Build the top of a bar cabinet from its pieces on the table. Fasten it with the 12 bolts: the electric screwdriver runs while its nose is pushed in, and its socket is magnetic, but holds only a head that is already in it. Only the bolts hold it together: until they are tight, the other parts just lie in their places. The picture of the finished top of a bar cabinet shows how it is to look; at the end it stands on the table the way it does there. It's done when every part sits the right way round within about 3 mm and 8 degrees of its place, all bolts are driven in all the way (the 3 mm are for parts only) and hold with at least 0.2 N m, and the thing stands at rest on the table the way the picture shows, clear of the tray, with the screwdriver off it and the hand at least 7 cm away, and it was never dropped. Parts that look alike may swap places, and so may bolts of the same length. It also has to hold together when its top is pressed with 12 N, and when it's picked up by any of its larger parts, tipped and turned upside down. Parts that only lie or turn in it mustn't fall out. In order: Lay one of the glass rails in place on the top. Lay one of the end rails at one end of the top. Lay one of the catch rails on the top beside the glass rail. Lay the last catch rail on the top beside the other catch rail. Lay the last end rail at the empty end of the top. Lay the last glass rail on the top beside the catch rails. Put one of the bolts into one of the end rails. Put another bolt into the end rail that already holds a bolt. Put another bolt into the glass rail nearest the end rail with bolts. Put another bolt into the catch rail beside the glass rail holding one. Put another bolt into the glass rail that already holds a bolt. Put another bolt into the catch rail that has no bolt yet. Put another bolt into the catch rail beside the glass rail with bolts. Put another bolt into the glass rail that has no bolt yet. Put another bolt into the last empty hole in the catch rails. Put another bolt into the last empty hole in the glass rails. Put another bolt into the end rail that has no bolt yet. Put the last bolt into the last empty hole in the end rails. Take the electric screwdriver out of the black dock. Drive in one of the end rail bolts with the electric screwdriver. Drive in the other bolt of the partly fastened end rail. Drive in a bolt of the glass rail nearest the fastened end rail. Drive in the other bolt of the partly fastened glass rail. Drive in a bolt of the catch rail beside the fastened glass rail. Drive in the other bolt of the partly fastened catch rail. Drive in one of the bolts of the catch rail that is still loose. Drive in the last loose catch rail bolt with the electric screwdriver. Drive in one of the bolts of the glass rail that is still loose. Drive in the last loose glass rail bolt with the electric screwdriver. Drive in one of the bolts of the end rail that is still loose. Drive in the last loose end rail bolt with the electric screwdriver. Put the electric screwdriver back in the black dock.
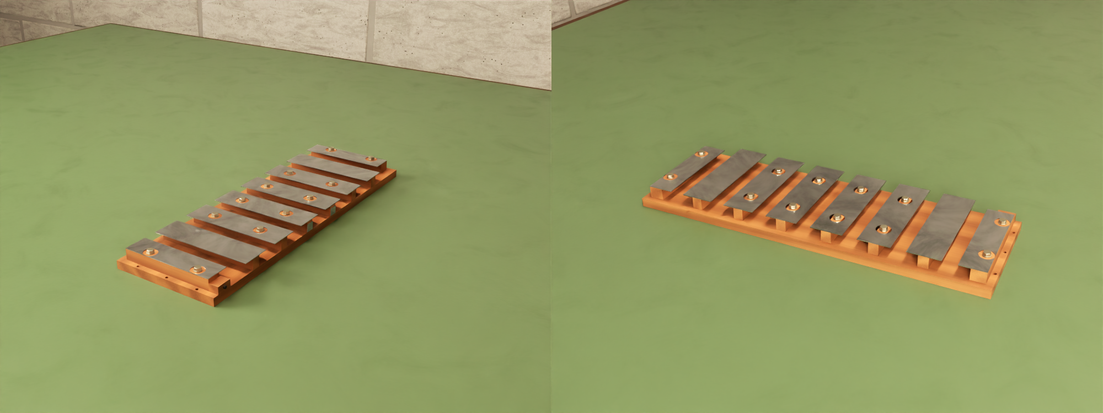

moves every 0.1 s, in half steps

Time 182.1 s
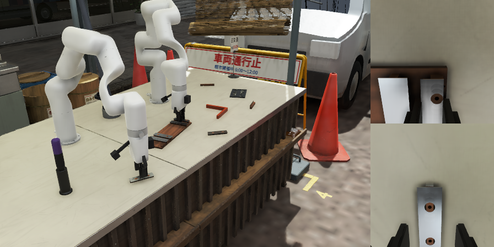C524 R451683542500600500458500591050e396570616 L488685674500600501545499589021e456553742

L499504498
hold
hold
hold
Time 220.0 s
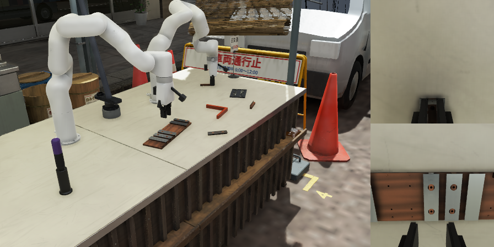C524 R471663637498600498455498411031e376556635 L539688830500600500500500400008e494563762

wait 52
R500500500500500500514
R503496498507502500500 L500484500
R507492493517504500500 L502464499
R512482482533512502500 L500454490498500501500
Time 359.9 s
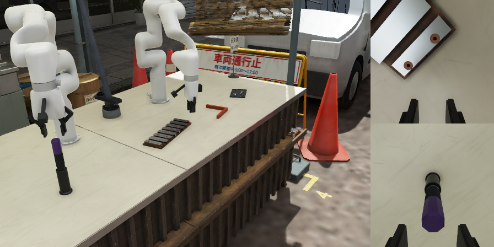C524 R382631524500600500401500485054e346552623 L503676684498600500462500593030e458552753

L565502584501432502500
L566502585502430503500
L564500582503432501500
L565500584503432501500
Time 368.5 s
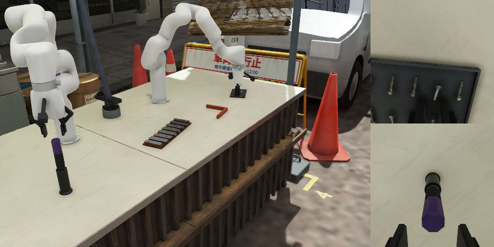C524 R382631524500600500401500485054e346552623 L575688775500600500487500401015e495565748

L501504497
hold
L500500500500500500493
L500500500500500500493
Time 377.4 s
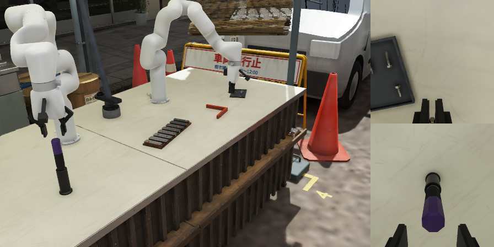C524 R382631524500600500401500485054e346552623 L562679758492600495456492410006e482558751

L437498415488544511500
L435498413488546511500
L437498419488544511500
L434498415485544510500
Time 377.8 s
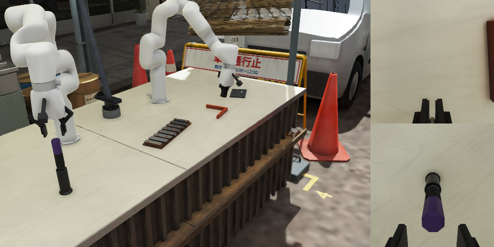C524 R382631524500600500401500485054e346552623 L549679740482598491430481431006e476555752

L433496413485544510500
L434494412482544510500
L437494415482540510500
L435496416482540510500
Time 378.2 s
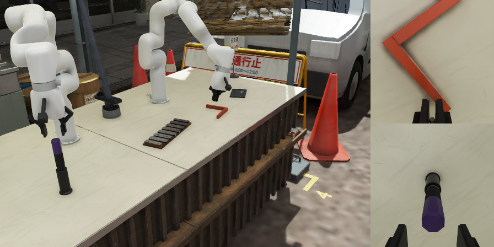C524 R382631524500600500401500485054e346552623 L534678721472595487414469459006e471554752

L434496415481540508500
L431496411480540509500
L434498415480538509500
L434500415478538510500
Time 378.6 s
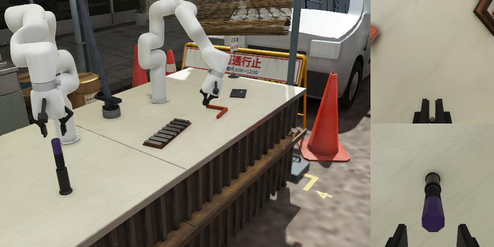C524 R382631524500600500401500485054e346552623 L520677703461591483409460492006e470554750

L435500416475536510500
L440498417474534508500
L438498417474534508500
L437494415475534510500
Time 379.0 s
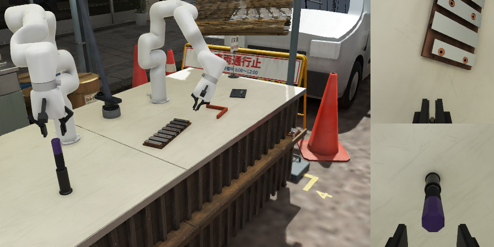C524 R382631524500600500401500485054e346552623 L506677684450584479414455524006e471555745

L437494415472532509500
L440494417472530509500
L438496417472528509500
L437498412471528510500e510518459
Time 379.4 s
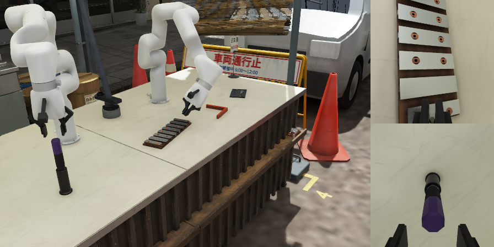C524 R382631524500600500401500485054e346552623 L492676666440576475425457551006e473557739

L435498413468528510500
L434496415468526510500
L438494417468522510500
L436496418469522512500
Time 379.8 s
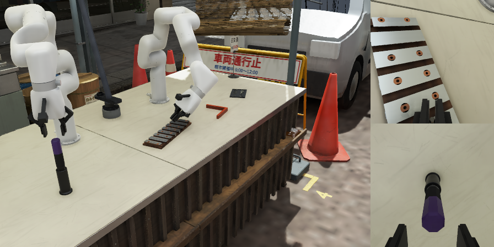C524 R382631524500600500401500485054e346552623 L478675648429565472441467573006e476562730

L437496415467520513500
L438494414465520512500
L438494417466518511500
L437494419467514513500
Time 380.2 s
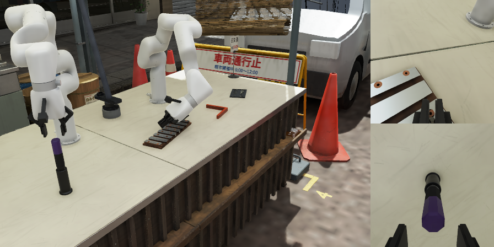C524 R382631524500600500401500485054e346552623 L464674629419550469455482588006e481569721

L437496419467512513500
L441500422467510513500
L451508436474508511500
L467520455481506508500
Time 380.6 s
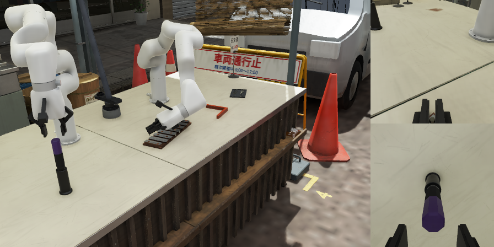C524 R382631524500600500401500485054e346552623 L452674615413536467463498593006e484580712

L487522475
L496520491
L502512499
L499506503500500500500
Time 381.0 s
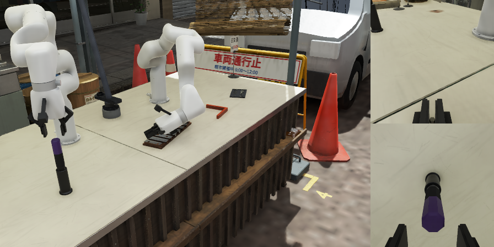C524 R382631524500600500401500485054e346552623 L451678612412534466464499593006e486584709

hold
hold
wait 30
L500502500
L500504500
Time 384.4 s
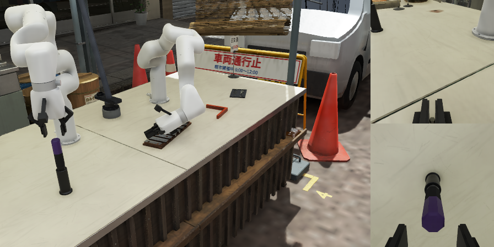C524 R382631524500600500401500485054e346552623 L451678613412534466464500593006e486584709

hold
L503502501
L503504501
hold
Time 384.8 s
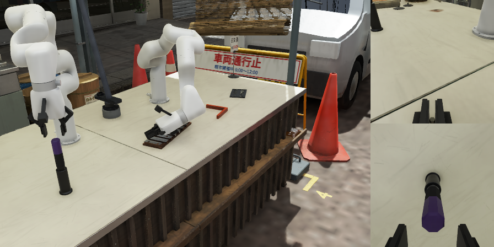C524 R382631524500600500401500485054e346552623 L452679613412534466464500593006e486585709

L498504501
L500502500
L500504500
L501504502
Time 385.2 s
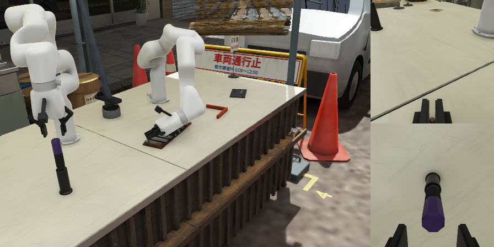C524 R382631524500600500401500485054e346552623 L452680613412534466464500593006e486585708

L501504502
hold
L500504500
L500504500
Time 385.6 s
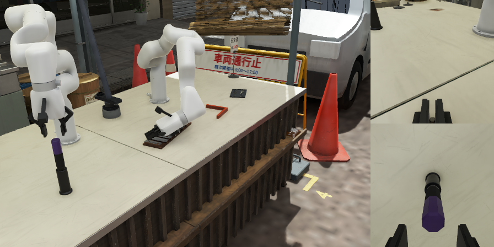C524 R382631524500600500401500485054e346552623 L452680613412534466464500593006e486585708

hold
hold
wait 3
Le528508512
hold
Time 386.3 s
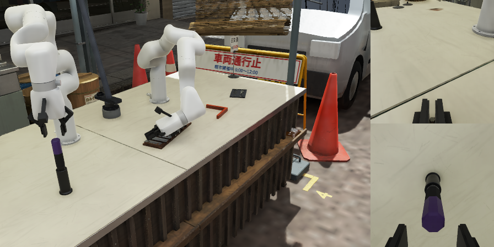C524 R382631524500600500401500485054e346552623 L452680613412534466464500593006e489586709

hold
hold
hold
hold
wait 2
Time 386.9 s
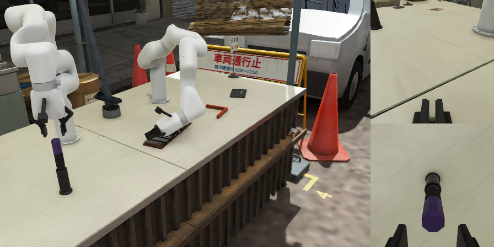C524 R382631524500600500401500485054e346552623 L452681613412534466464500593006e490587710

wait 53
L500502500
L501506502
L501508502500500500514
L503504501500500500507
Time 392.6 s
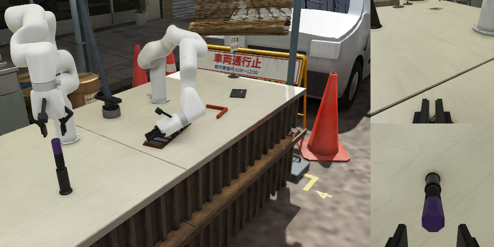C524 R382631524500600500401500485054e346552623 L452682613412534466464500593006e490587710

hold
L500500500
hold
hold
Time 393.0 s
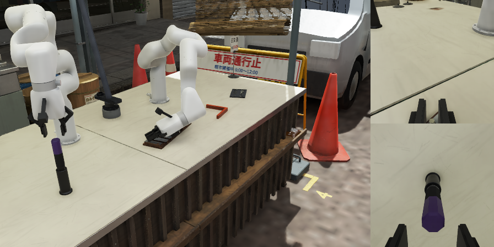C524 R382631524500600500401500485054e346552623 L452682613412534466464500593013e490587710

L501486502
L503464505503498501500
L515456514507496500505
L528472534514494500500
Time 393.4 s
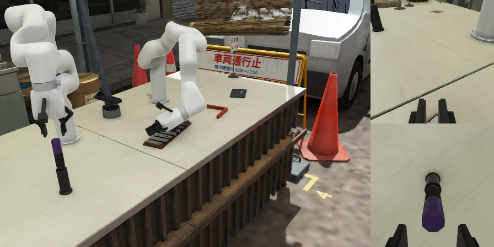C524 R382631524500600500401500485054e346552623 L454675615413536466462496592014e489583713

L546492556523492499500
L559498571530488498500
L562498576533486499497
L563504581533486499500
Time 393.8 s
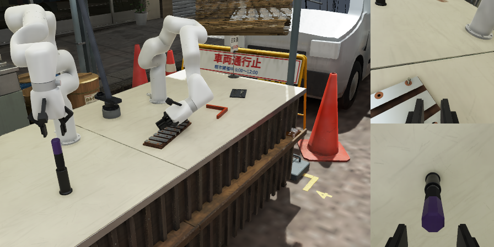C524 R382631524500600500401500485054e346552623 L466675631417544467453476585018e488574721

L566502581533486499500
L566502581533484499500
L567502583532482497500
L566502578531482496500
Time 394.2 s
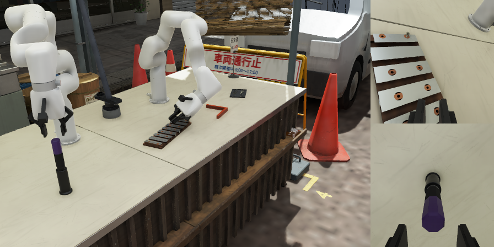C524 R382631524500600500401500485054e346552623 L480675649422554467442459570015e486567729

L567504580531482496500
L567502580529480497500
L567504580528480495500
L563504578528480495500
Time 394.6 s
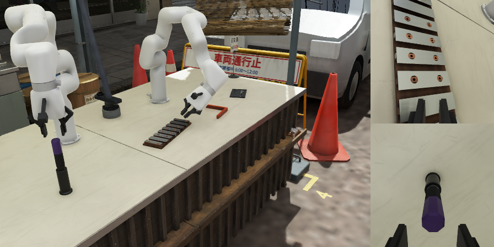C524 R382631524500600500401500485054e346552623 L495676666429563469431448550015e483562736

L567504583527476493500
L568502582527476493500
L568502582527476493500
L568502577524474493500
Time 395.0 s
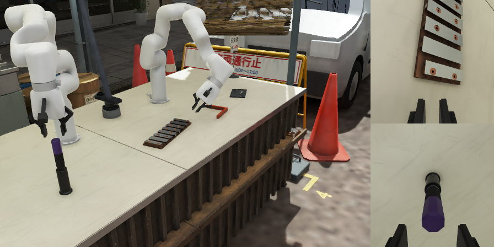C524 R382631524500600500401500485054e346552623 L509676684438572469421443525015e481559742

L572502579523472491500
L568504577523472491500
L567504580522472490500
L567504583522470490500
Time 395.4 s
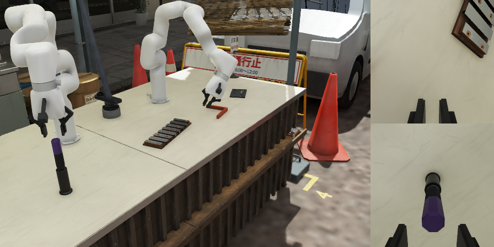C524 R382631524500600500401500485054e346552623 L524677701450581470415447498015e479557747

L565502577521470488500
L565502577521468488500
L571498575518466488500
L572498577518466488500
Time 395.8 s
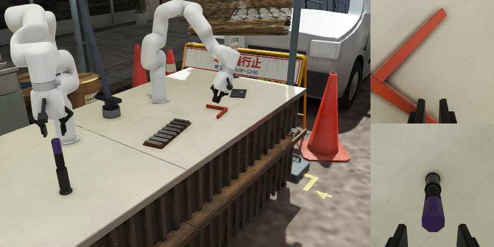C524 R382631524500600500401500485054e346552623 L539677718465589471415457470015e478556751

L573500581517466486500
L572500584517464486500
L572502587516462484500
L567502583516464484500
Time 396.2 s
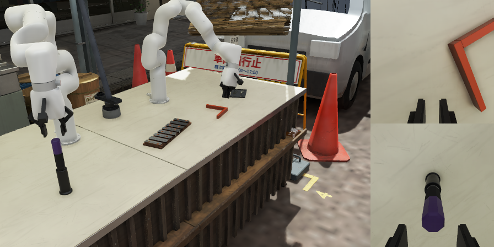C524 R382631524500600500401500485054e346552623 L554677736482595475423470443015e479556753

L565504584515462483500
L568504582512462482500e512506496
L566506578512462482500
L569502579514460481500
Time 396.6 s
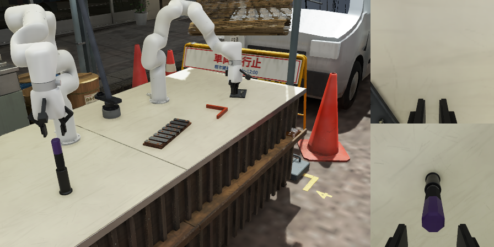C524 R382631524500600500401500485054e346552623 L569678753500598482440486421015e483558753

L566500578511462480500
L565500579509462482500
L553510570507466483500
L541522549507476485500
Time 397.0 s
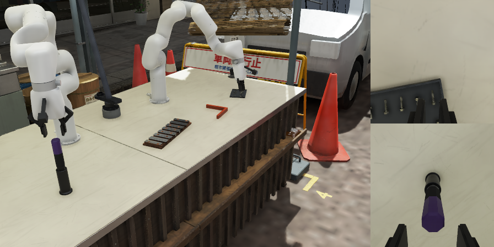C524 R382631524500600500401500485054e346552623 L581679769516598490462497408015e488560753

L524532532506486491500
L514528513504494495500
L502522503501498497500
hold
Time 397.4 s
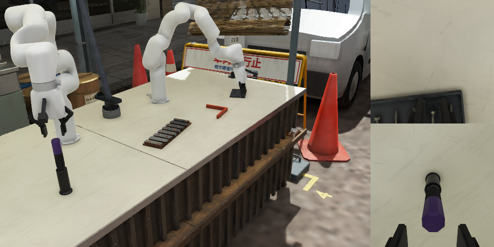C524 R382631524500600500401500485054e346552623 L584684772520598493466500406015e493563753

L500502500
hold
hold
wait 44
L500506500
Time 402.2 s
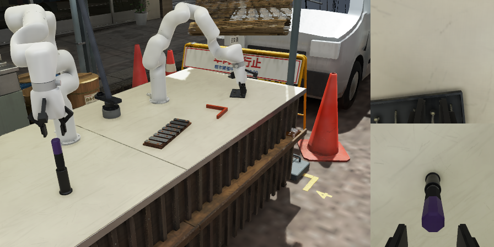C524 R382631524500600500401500485054e346552623 L584684772520598493466500406015e493563753

L502512499
L502514499
L502508499
L500506500
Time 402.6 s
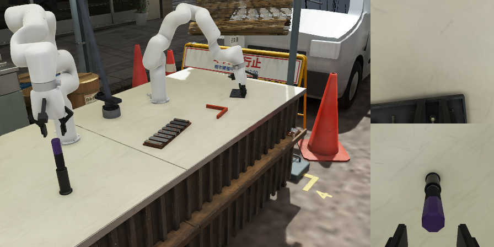C524 R382631524500600500401500485054e346552623 L584687772520598493466500406015e495564753

hold
L500502500
hold
L502500499500500500485
hold
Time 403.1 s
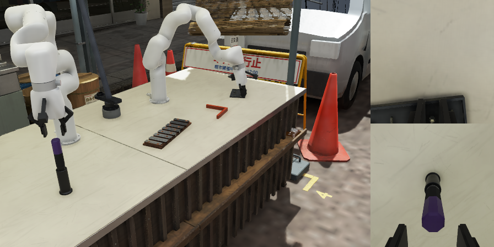C524 R382631524500600500401500485054e346552623 L584687772520598493466500406015e495565752

hold
hold
hold
hold
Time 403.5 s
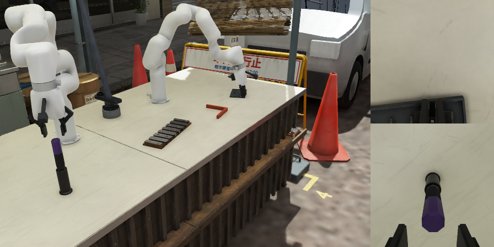C524 R382631524500600500401500485054e346552623 L584687772520598493466500406006e495565752

hold
hold
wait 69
L500490500
L497468499
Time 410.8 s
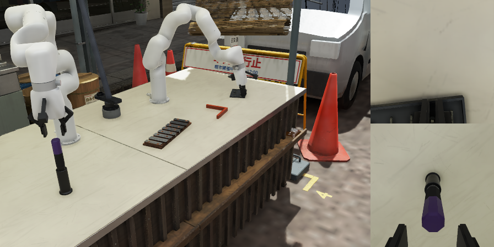C524 R382631524500600500401500485054e346552623 L584687772520598493466500406006e495565752

L492456491500504500500
L482462478498512504500
L467478455497524509500
L457484437497532509500
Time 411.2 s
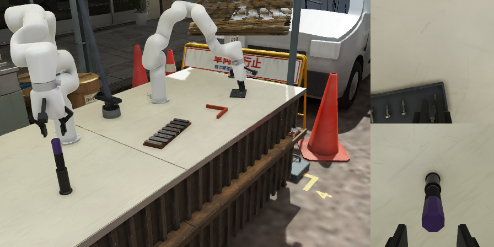C524 R382631524500600500401500485054e346552623 L580679767517598490457498410006e487560753

L444498422494538512500
L438502414491542511500
L437498412491544511500
L435498409491542511500
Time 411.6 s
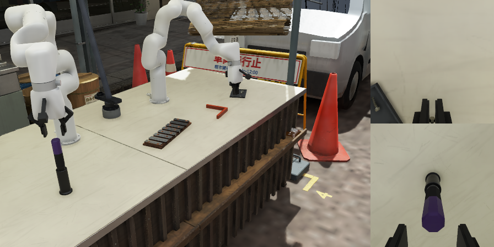C524 R382631524500600500401500485054e346552623 L568678749505598481433489427006e481557754

L436498411490542510500
L437498415487540509500
L437498412487540509500
L437500415487538509500
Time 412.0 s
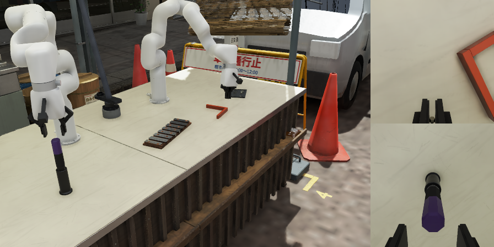C524 R382631524500600500401500485054e346552623 L554678730492596474415480451006e476555754

L434500415484538509500
L435498413483538507500
L437496412481538508500
L435496416482536510500
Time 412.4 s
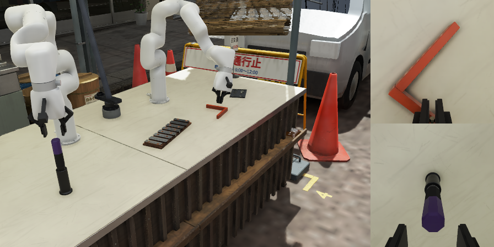C524 R382631524500600500401500485054e346552623 L540678711478592467407470480006e474555752

L435496416481534508500
L435494413480534506500
L435494413477532506500
L435494413476532507500
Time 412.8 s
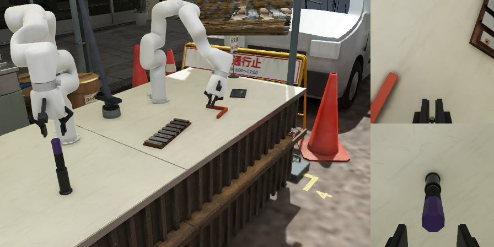C524 R382631524500600500401500485054e346552623 L526676693465585461407465508006e474555749

L435496413476530507500
L438496414476528507500
L438498417476526507500
L434500415474526508500
